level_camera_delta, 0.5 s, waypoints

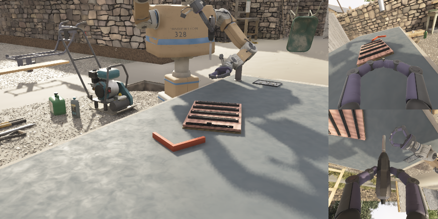R 219 98 1444, 56 83 -6, 10 0 99, 22, tips 0 -19 145, 0 20 145. L 267 339 1477, -46 14 -88, -85 20 48, 0, tips 0 8 129, 0 -5 130. Base. Camera 1196, 0 33 95, 100 0 0

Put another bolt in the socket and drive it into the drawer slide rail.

R500478501500500500485t500533482i500455472 L500480500500500500501t500497498i500507496 B500500500
